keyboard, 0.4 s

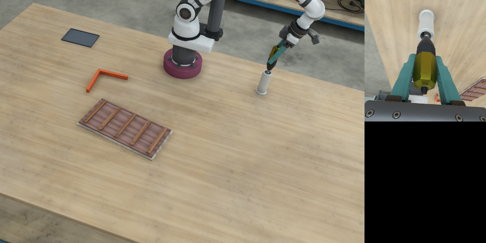R 426 837 1098, -33 94 9, -27 0 -96, 33. Camera 1781, 7 75 66, 100 -9 0

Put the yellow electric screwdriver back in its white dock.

> f4 x10
